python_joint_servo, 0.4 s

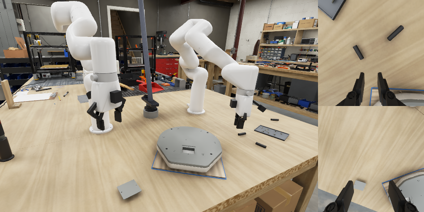R joints 19 -26 -18 147 -9 58 158, 391 -330 191, 0 0 -100, -50 87 0, 72. L joints 96 37 -91 140 50 53 27, 450 293 89, 0 -1 -100, 85 -53 1, 28. Camera 978 -419 456, -84 41 -34, 43 90 2
right.servo_j([0.339, -0.455, -0.320, 2.566, -0.163, 1.018, 2.757])
right.gripper.move(0.072)
left.servo_j([1.673, 0.648, -1.597, 2.449, 0.870, 0.924, 0.464])
left.gripper.move(0.028)

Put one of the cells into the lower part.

left.servo_j([1.598, 0.693, -1.592, 2.482, 0.928, 0.923, 0.639])
left.gripper.move(0.029)
